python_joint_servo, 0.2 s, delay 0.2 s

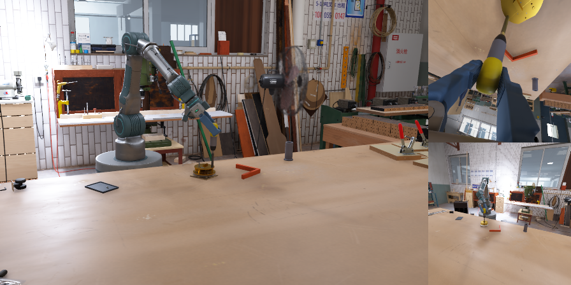R joints -18 5 119 51 34 -81, 499 268 204, 33 56 -76, -87 49 -1, 34. Torso joints 5. Base. Camera 2052 -472 534, -88 41 -22, 42 91 1
arm.servo_j([-0.319, 0.090, 2.079, 0.894, 0.593, -1.409])
arm.gripper.move(0.034)
torso.move(0.005)
base.move(0.000, 0.000, 0.000)

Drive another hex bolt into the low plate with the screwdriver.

arm.servo_j([-0.319, 0.091, 2.074, 0.922, 0.587, -1.435])
arm.gripper.move(0.000)
